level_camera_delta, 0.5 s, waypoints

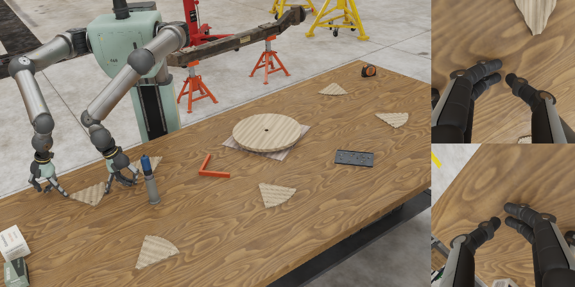R -820 1006 1360, -31 95 0, 95 31 -1, 5, tips 0 -13 145, 23 10 147, 0 10 146, -23 101 131. L -453 1011 1360, 29 96 1, 96 -29 0, 6, tips 0 13 145, 23 -11 147, 0 -10 147, -23 -103 129. Base. Camera 1801, -6 53 84, 99 11 0

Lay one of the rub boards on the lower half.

R514501501500500500501t500500500i500501500m500501500r500502499 L489500501500500500501t500500500i500500501m500500501r500501500 B500500500
